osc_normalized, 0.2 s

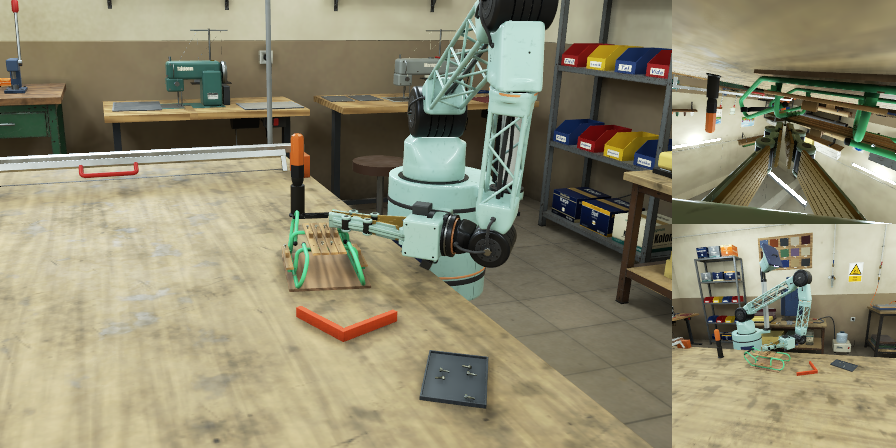R 511 145 98, 42 -91 1, 91 42 -3, 6. Base. Camera 1497 1235 547, -64 -71 -30, -75 66 1

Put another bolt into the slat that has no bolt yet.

[0.000, 0.000, -0.012, 0.012, 0.011, 0.000, 1.00, 0.000, 0.000, 0.000]
